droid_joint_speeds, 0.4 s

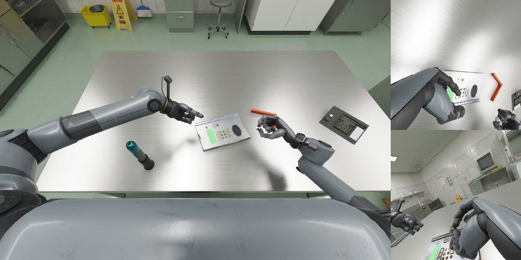R joints -22 56 -17 97 -16 43 119, 430 -261 123, 9 94 -34, 97 -1 22, 0, tips 17 36 108, 25 56 109, 6 45 63, -14 43 56. L joints 37 54 -57 114 87 -45 110, 479 -19 139, -29 -94 -17, -42 -4 91, 11, tips 17 -27 124, 25 -65 125, 6 -44 75, -13 -41 67. Torso joints 672. Base. Head 0 60. Camera 117 0 650, 50 0 -87, 0 -100 0

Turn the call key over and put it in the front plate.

[0.35, -0.43, -0.36, 0.02, -0.03, -0.12, 0.03, 0.99, 0.000, 0.000, 0.000, 0.000, 0.000, 0.000, 0.000, 0.000, 0.000, 0.000, 0.000, 0.000, -0.24, 0.20, 0.14, 0.19, 0.14, 0.17, 0.49, 0.88, 0.000, 0.000, 0.000, 0.000, 0.000, 0.000, 0.000, 0.000, 0.000, 0.000, 0.000, 0.000, -0.001, 0.000, 0.000, 0.000, 0.00, 0.00]
